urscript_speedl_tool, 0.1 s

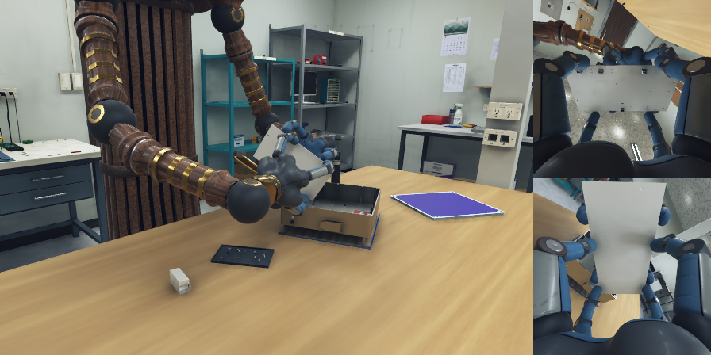R 84 210 895, 41 0 91, 88 -26 -39, 124, tips 0 -71 179, 74 3 179, 3 72 179, -73 -3 179. L 75 194 933, -41 -1 -91, 22 97 -11, 149, tips 0 84 179, 84 0 179, 0 -85 179, -84 0 179. Base. Camera 1198, 0 25 97, 100 -1 0

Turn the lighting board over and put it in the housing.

speedl(in_tool([0.000, 0.000, 0.000, 0.00, 0.00, 0.00]), a=5) # right
rq_move(112) # right
set_thumb([0.000, 0.000, 0.000]) # right
set_index([0.000, 0.000, 0.000]) # right
set_middle([0.000, 0.000, 0.000]) # right
set_ring([0.000, 0.000, 0.000]) # right
speedl(in_tool([0.000, 0.000, 0.000, 0.00, 0.00, 0.00]), a=5) # left
rq_move(69) # left
set_thumb([0.000, 0.000, 0.000]) # left
set_index([-0.015, 0.000, 0.000]) # left
set_middle([0.000, 0.020, 0.000]) # left
set_ring([0.015, 0.000, 0.000]) # left
set_base([0.000, 0.000, 0.00])
